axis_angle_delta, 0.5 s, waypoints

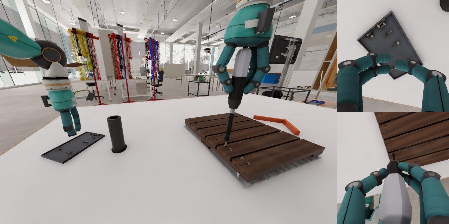R 456 -190 209, 1 0 -100, 0 -100 0, 18, tips 0 -18 145, 12 18 146, -12 18 146. L 549 284 48, 0 0 -100, -86 -51 0, 7, tips 0 12 129, 12 -11 131, -12 -11 131. Base. Head -4 20. Camera 196 -7 245, 94 -7 -34, -8 -100 0

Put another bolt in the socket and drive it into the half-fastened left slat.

right position: -0.2 -0.1 -0.4; gripper: 0.3; thumb: 0.0 2.8 -1.4; index: 0.0 -2.4 -1.1; middle: 0.0 -2.4 -1.1
left position: 0.0 0.0 0.0; gripper: 0.6; thumb: 0.0 0.0 0.0; index: 0.0 0.0 0.0; middle: 0.0 0.0 0.0
head: 0.1 0.0
